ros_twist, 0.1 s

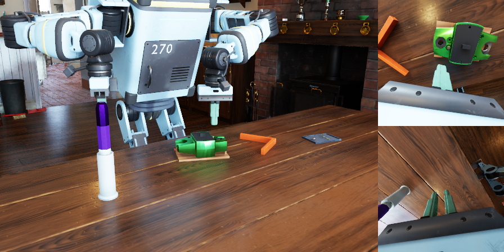R 417 -429 153, 0 0 -100, -90 43 0, 17. L 451 -56 95, -1 0 -100, -51 -86 1, 0. Base. Camera 1346 -773 405, -79 54 -28, 57 82 0

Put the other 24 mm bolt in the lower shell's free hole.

right_twist: {linear: {x: 0.000, y: 0.000, z: 0.000}, angular: {x: 0.00, y: 0.00, z: 0.00}}
right_gripper: {position: 0.017}
left_twist: {linear: {x: 0.026, y: 0.055, z: -0.005}, angular: {x: 0.00, y: 0.00, z: 0.48}}
left_gripper: {position: 0.015}
cmd_vel: {linear: {x: 0.000, y: 0.000}, angular: {z: 0.00}}
